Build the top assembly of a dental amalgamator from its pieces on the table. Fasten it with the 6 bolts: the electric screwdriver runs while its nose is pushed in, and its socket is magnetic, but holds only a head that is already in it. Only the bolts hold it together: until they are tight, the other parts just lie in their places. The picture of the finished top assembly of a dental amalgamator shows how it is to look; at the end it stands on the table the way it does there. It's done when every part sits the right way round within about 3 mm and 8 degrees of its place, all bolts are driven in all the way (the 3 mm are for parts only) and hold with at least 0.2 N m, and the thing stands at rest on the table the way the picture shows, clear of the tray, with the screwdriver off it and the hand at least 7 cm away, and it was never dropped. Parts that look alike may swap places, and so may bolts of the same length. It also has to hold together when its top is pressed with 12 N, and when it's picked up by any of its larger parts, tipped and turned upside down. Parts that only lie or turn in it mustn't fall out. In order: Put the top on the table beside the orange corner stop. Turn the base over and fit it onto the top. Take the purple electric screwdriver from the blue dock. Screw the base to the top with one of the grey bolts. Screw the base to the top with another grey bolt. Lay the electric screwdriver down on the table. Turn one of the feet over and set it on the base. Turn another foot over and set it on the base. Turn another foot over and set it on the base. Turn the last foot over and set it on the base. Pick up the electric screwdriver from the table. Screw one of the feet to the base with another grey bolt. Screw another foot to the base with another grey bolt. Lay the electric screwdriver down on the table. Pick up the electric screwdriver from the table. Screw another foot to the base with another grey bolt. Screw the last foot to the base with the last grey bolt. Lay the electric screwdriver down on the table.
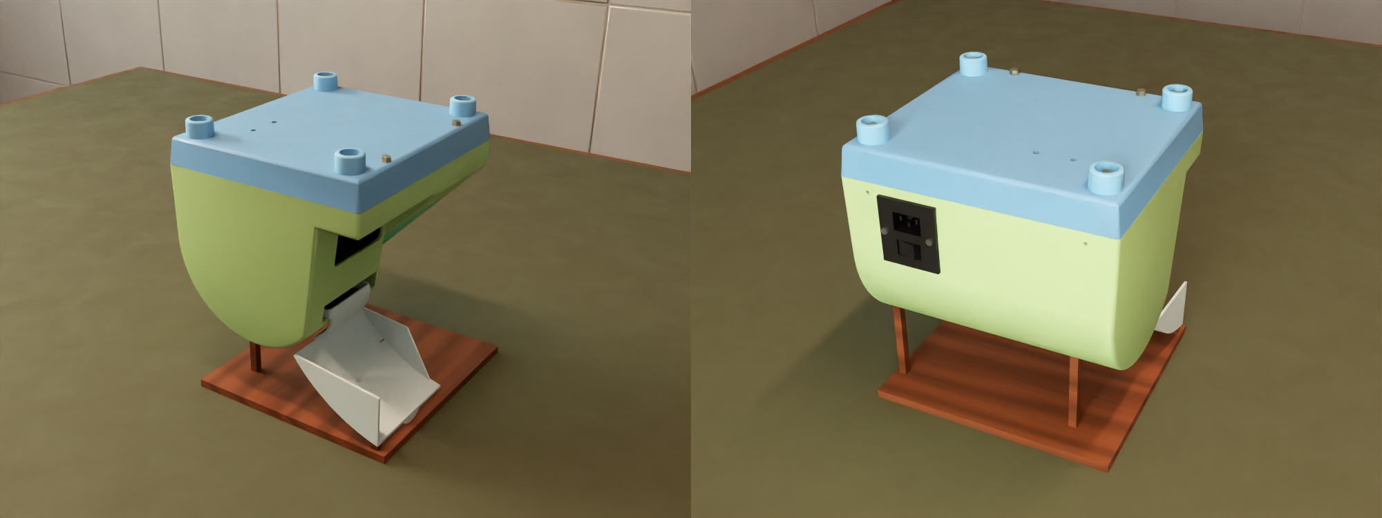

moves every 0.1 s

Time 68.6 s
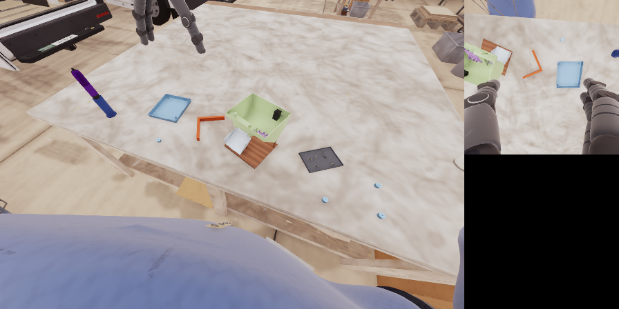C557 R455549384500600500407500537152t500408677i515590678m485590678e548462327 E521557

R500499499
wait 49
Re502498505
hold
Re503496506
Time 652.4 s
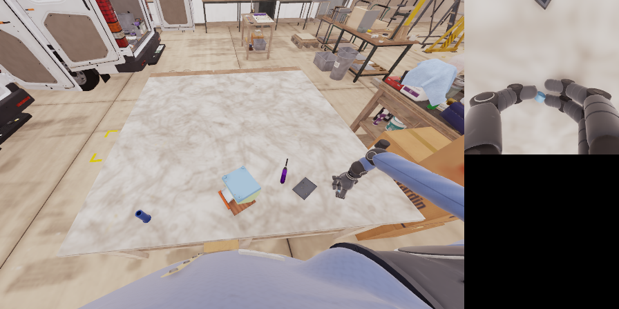C551 R669739364504600497530502595011t500481659i515514660m485515661e679607269 E496551

Rt500503497i500499498m500497497
Rt500505497i500497498m500496497
Ri500498499
Rt500504499i500497500m500495499
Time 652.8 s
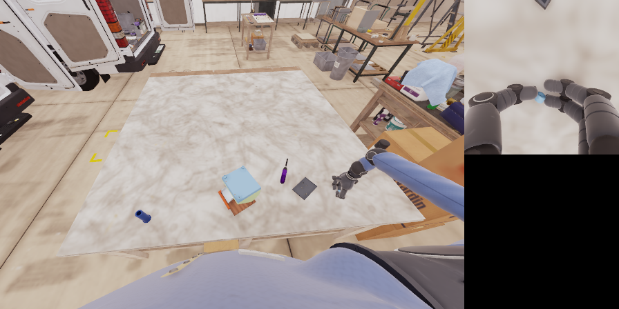C551 R669739364504600497530502595009t500482657i515512658m485515660e679607269 E496551

hold
Rt500504499m500494498
Rt500504498m500493497
Rt500505498i500499500
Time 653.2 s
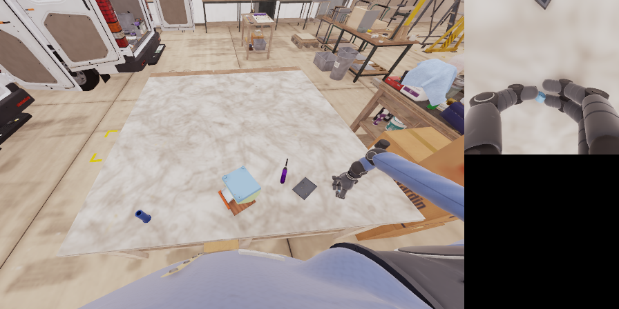C551 R669739364504600497530502595007t500483658i515510658m485515660e679607269 E496551

hold
Ri500499500m500493497
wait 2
Rm500492497
hold
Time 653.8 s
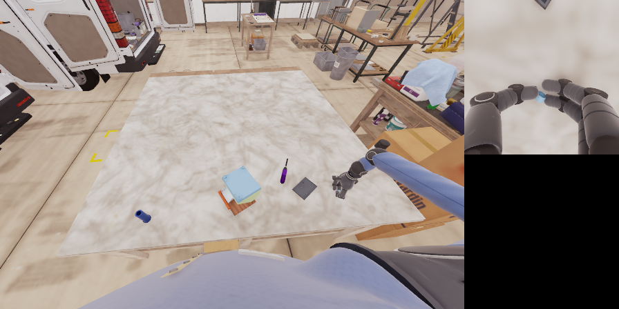C551 R669739364504600497530502595006t500483658i515509658m485515661e679607269 E496551

hold
Rm500492496
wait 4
Rt500504499
hold
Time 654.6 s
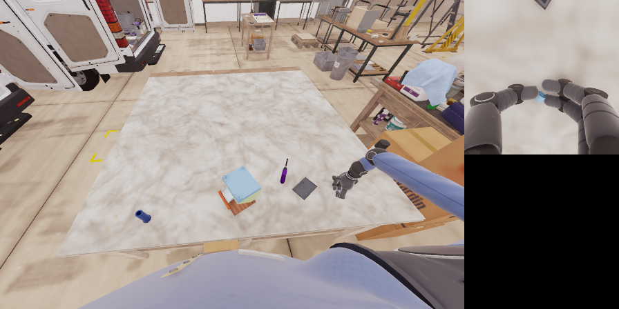C551 R669739364504600497530502595007t500483658i515509658m485515661e679607269 E496551

hold
hold
hold
hold
hold
hold
hold
hold
hold
hold
hold
hold
hold
hold
hold
hold
hold
hold
hold
hold
hold
hold
hold
hold
hold
hold
hold
hold
hold
Rm500492496
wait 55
R499497499
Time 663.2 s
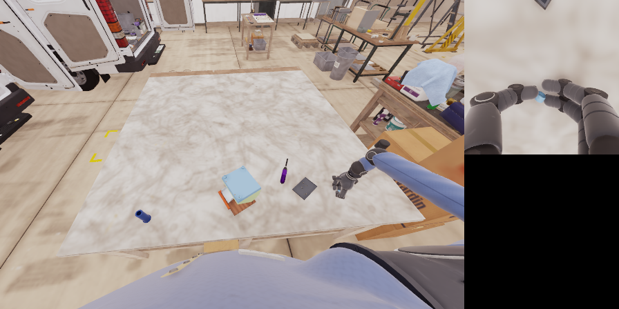C551 R669739364504600497530502595007t500483659i515509658m485515660e679607269 E496551

R499494499
R497490499
R493486498501499502500
R485481497501498505500
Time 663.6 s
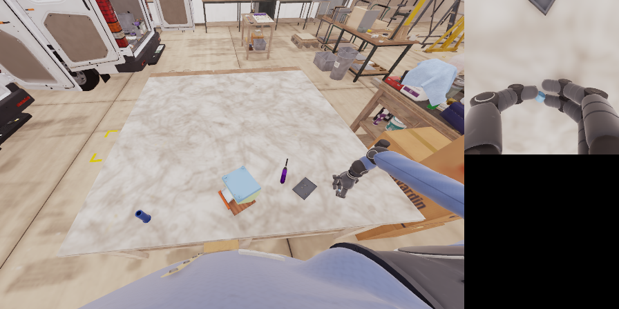C551 R668736364503600497530502595007t500483659i515509658m485515660e680605268 E496551

R477477496501496507500
R469475495501494509500
R463475494502493512500
R458475493502492514500
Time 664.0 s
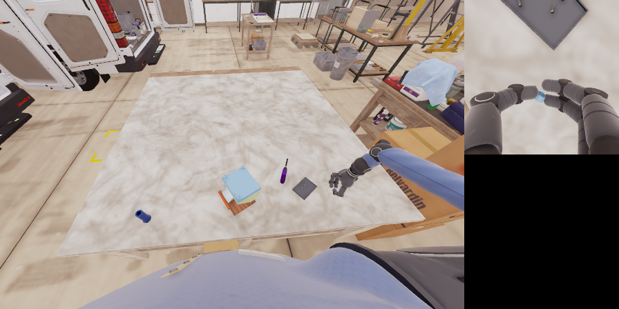C551 R655726362491600499522503598007t500483659i515509658m485515660e683599265 E496551

R455475493502491515500
R453475495502491516500
R454477495502491516500
R454477495503491516500
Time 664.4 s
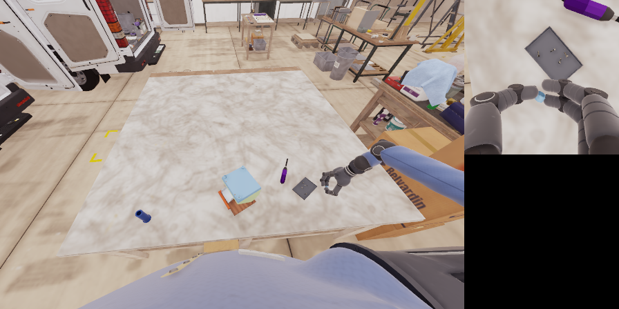C551 R636716361470595500508502600007t500483659i515509658m485514660e685594262 E496551

R453477493502491516500
R452477492502492516500
R451478492503491516500
R451479493503491517500
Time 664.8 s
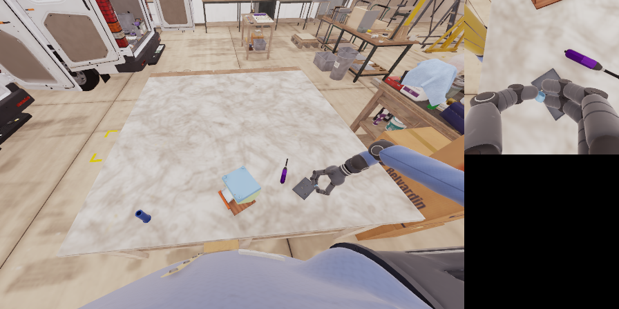C551 R615707358451587499495499600007t500483659i515509658m485514660e685594261 E496551

R452479494502491516500
R452479495502491516500
R452479495502491516500
R451481494502491516500
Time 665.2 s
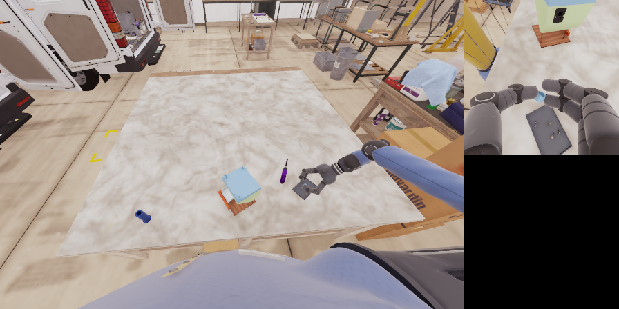C551 R595698356433574494483493598007t500483659i515509658m485514660e683600262 E496551

R452482494503491516500
R452483495503491516500
R452483495502491516500
R450483495502491516500
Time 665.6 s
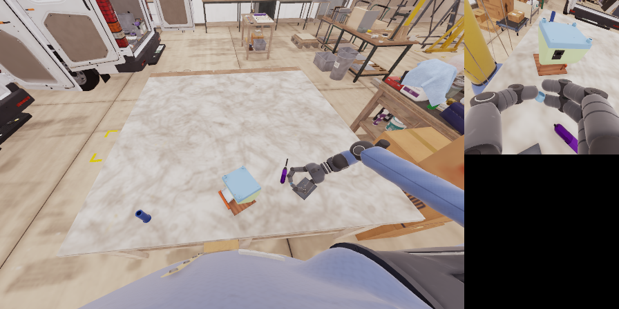C551 R574691354420558487472484595007t500483659i515509658m485514660e678611266 E496551

R450483494502490516500
R451484494503490516500
R451485494503491516500e482522520
R451485494502491516500e484516523
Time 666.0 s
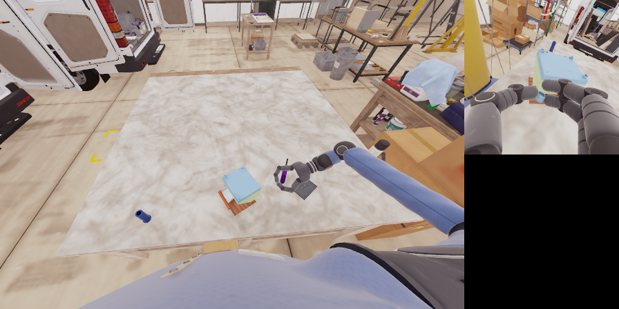C551 R553684351411539477464473589006t500483659i515509658m485514660e670623272 E496551

R454487493502492515500
R459493493502493513500
R466498494502494510500
R475502497501495507500
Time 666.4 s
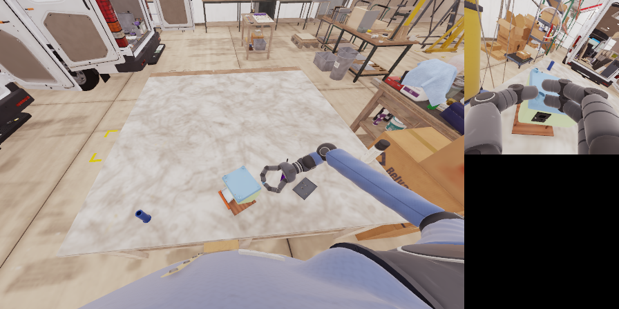C551 R536680349408523468461463584006t500483659i515509658m485514660e662632280 E496551

R485507497500497505500e491505512
R492507498
R498506499e503493506
R499503499
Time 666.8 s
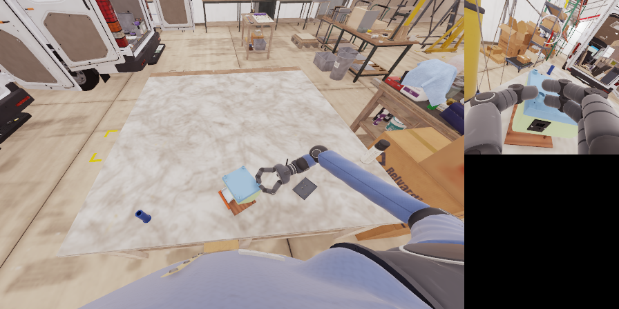C551 R532684348408519465460461583006t500483659i515509658m485514660e660633284 E496551

hold
hold
hold
R499499498501500500500
hold
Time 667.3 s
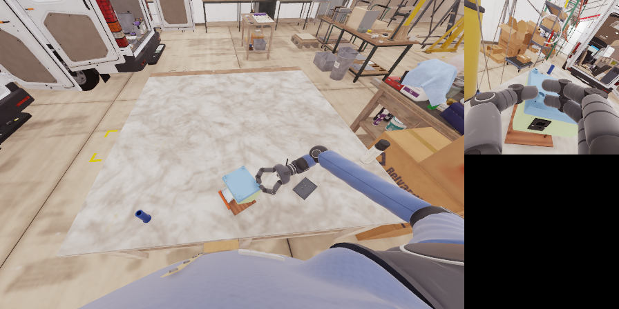C551 R532684348408519465460461583006t500483659i515509658m485514660e660632284 E496551

R499498499
hold
hold
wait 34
R498501498
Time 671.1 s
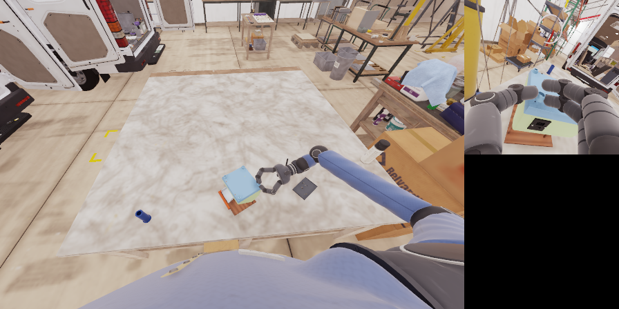C551 R532684349408519465460460583006t500483659i515509658m485514660e660632284 E496551

R497504497
R497505497
R497504498
R497504498
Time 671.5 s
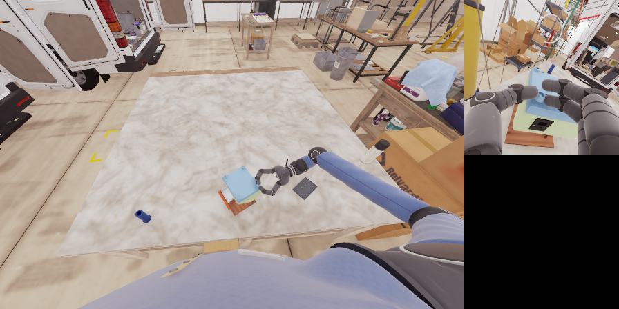C551 R531686348408519465460460583006t500483659i515509658m485514660e659633284 E496551

R498503497
R499502498
R499501498
R499499499
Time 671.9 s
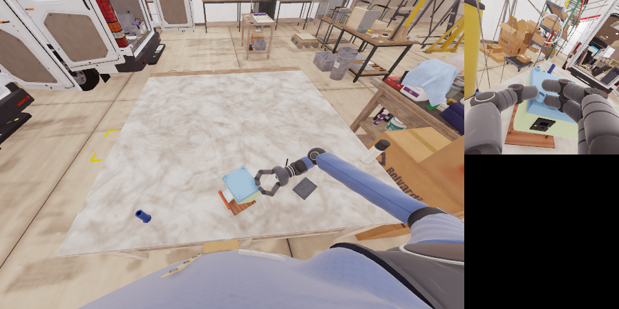C551 R531687348408519465460460583006t500483659i515509658m485514660e659634284 E496551

hold
hold
hold
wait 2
Rt500503498m500495497
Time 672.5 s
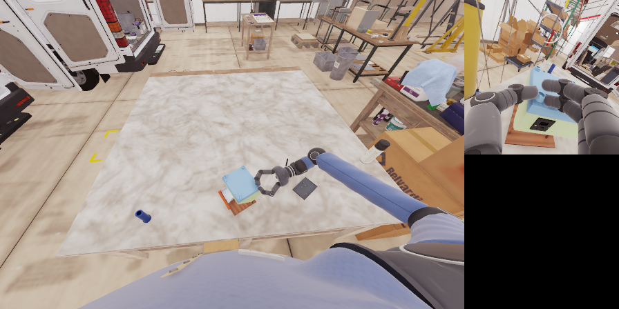C551 R531687348408519465460460583006t500483659i515509658m485514660e659634284 E496551

Rt500501499m500498499
Rt500499500i500501500m500501500
Rt500498500i500502500m500502500
Rt500497500i500504500m500503500
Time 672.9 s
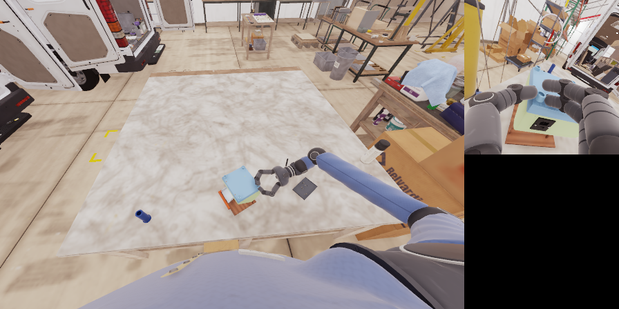C551 R531687348408519465460460583010t500481659i515510658m485516661e659634284 E496551

Rt500496500i500505500m500504500
Rt500492500i500512501m500509500
Rt500494499i500511501m500507499
Rt500497499i500509501
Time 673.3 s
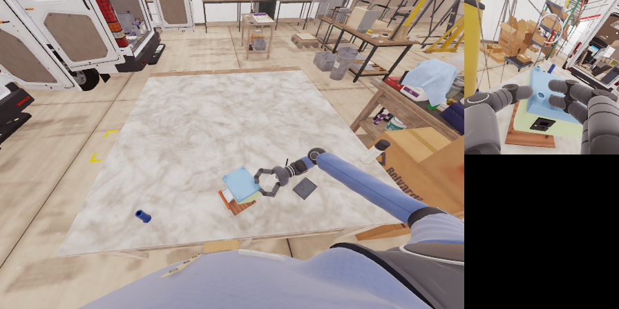C551 R531687348408519465460460583026t500474659i515521659m485524660e659634284 E496551

Ri500504501m500501500
hold
hold
Ri500501500
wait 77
R499497499
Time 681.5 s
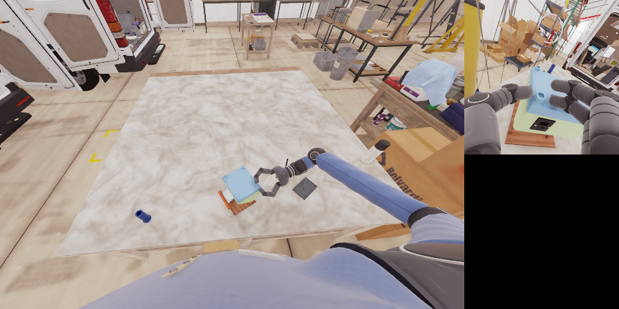C551 R531687348408519465460460583028t500474658i515525660m485524660e659634284 E496551

R499494499
R499490499
R499486499
R499485499
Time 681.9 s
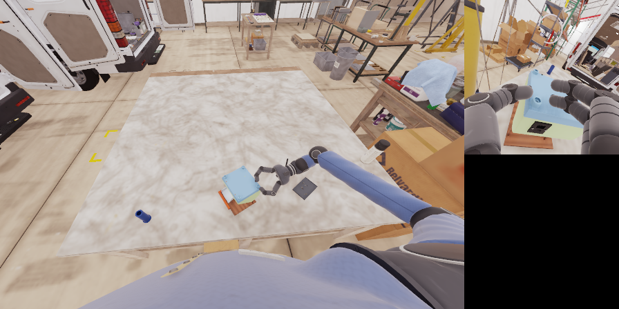C551 R531683348408519465460460583028t500474658i515525660m485524660e660633284 E496551

R499488498
R499492498
hold
hold
hold
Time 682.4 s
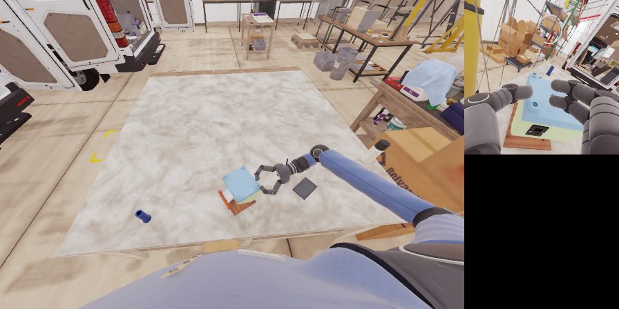C551 R531680348408519465460460583028t500474658i515525660m485524660e661632283 E496551

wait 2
Rt500499501i500500501m500501501
Rt500491509i500509508m500509508
Rt500473518i500530518m500530518
Rt500449518i500546518m500546518
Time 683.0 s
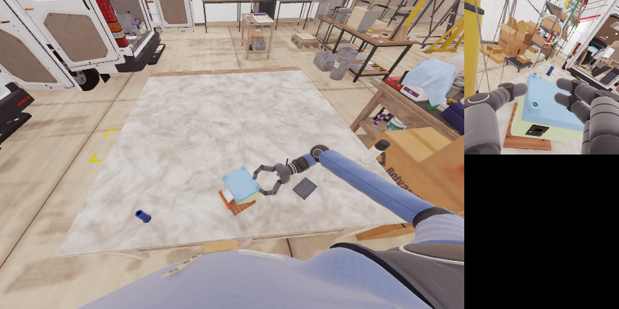C551 R531680348408519465460460583065t500456673i515544674m485543675e661632283 E496551

Rt500448509i500550509m500550509
Rt500462500
Rt500482497i500517499m500518498
Ri500510498m500510498
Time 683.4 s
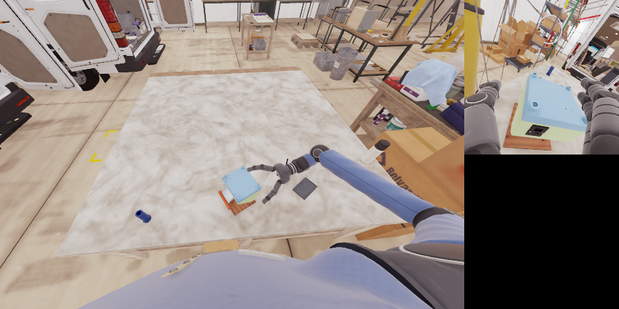C551 R531680348408519465460460583152t500409677i515586679m485586679e661632283 E496551

Ri500506499
hold
Ri500501500
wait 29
Rt500504500i500497500m500496500
R500496500500500498500t500512500i500488500m500488500
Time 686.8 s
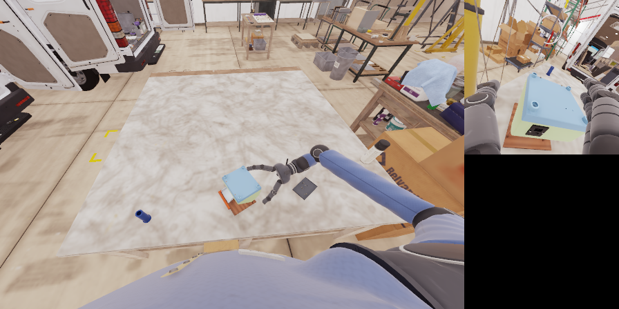C551 R531680348408519465460460583152t500409677i515590678m485590678e661632283 E496551

R501494502501500497500t500512500m500488500
R505490505503499494500t500510500i500489500m500489500
R509487509504498490500t500507500i500489500m500489500
R515485516506497486500t500506500i500489500m500489500
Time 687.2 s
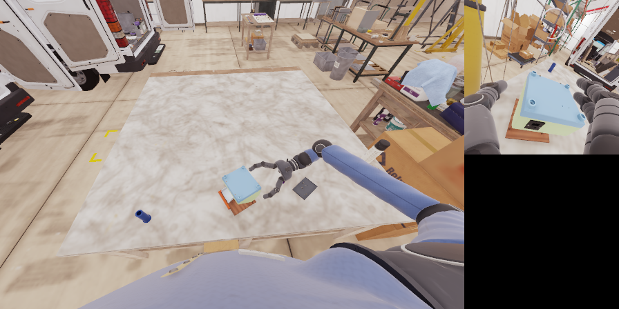C551 R533677350411528465456462581129t500423677i515575679m485574678e663628286 E496551

R520485522507497483500t500506500i500489500m500489500
R525488528509497480500t500506500i500489500m500489500
R529493532510496479500t500507500i500489500m500489500
R532500534510496479500t500508500i500489500m500489500
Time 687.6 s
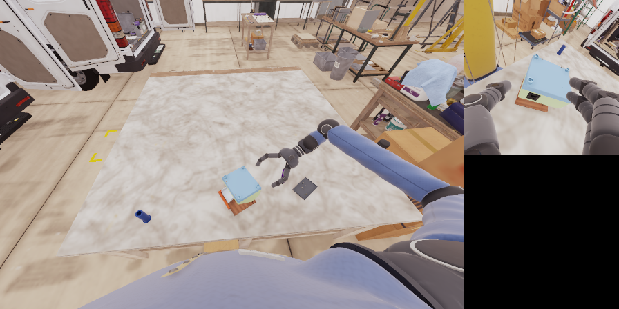C551 R544674362423555466443466575107t500431677i515561678m485560678e665617297 E496551

R532507535510496479500t500508500i500489500m500489500
R532514534510497479500t500509500i500489500m500489500e497474530
R531519533511497479500t500509500i500496500m500495500e499470528
R531522531511497480500t500509500i500495500m500495500e498474524
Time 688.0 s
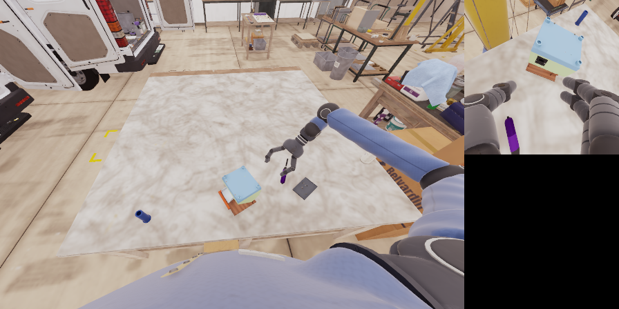C551 R559680377444579473431474567084t500442677i515549678m485548678e664606309 E496551

R528524528511498481500t500509500e497475522
R527527527511498481500t500503500i500500499m500499500e498471522
R527530527511498481500t500501499i500496499m500496499e497469523
R525535525512498481500t500504499i500494499m500494499e495473523
